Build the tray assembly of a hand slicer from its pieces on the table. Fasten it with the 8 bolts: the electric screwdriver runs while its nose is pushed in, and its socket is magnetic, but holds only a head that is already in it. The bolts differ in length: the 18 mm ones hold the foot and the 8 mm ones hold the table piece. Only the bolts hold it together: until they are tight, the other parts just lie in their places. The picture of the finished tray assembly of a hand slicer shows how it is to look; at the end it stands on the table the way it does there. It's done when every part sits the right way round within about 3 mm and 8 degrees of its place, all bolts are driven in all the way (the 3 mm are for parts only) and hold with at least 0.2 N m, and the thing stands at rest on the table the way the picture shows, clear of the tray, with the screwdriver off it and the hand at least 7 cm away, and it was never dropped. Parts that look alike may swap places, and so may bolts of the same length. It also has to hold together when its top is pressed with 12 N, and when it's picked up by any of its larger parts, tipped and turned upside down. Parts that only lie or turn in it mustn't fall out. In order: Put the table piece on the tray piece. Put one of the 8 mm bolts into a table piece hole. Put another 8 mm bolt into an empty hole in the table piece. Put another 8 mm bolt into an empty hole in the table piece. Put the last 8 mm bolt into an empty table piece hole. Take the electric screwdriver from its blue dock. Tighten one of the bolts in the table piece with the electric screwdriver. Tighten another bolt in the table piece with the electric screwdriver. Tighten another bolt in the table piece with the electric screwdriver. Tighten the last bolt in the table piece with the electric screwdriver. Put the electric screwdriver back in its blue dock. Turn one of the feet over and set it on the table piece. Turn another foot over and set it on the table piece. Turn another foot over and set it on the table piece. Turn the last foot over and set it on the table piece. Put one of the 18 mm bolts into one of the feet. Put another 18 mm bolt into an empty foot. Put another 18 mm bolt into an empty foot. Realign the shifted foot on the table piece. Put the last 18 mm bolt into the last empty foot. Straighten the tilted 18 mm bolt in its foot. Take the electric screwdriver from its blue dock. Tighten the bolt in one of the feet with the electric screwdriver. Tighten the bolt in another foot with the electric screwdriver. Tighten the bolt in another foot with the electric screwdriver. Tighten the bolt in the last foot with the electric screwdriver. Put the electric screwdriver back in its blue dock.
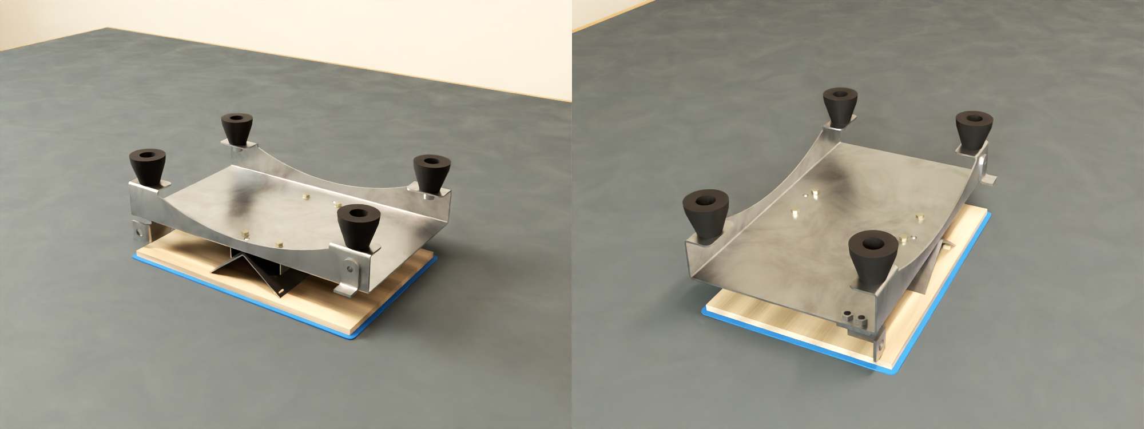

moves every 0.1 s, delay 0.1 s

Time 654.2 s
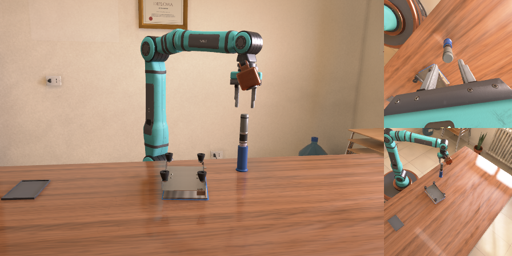C512 R550539547499600498596500471048

R499504502
hold
hold
hold
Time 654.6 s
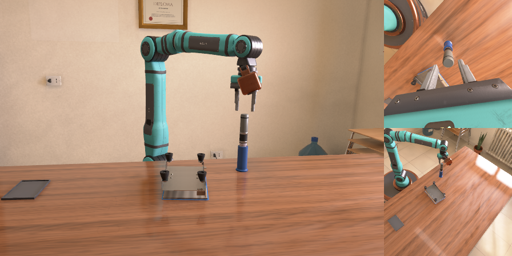C512 R551543548500600500596500473048

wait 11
R499500500
R499505500
R499513501
R499524501
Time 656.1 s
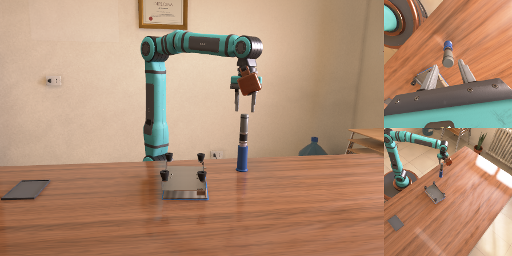C512 R551544548500600500596500473048

R499532501
R498537501
R498535501
R498528501
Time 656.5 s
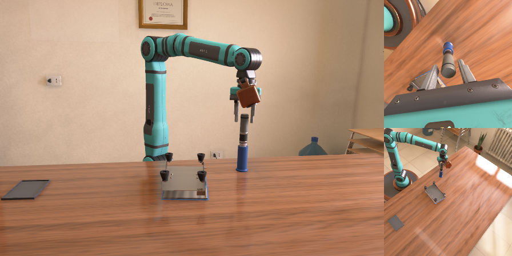C512 R551554548500600500596500473048

R499521501
R500514501
R499510501
R499505500
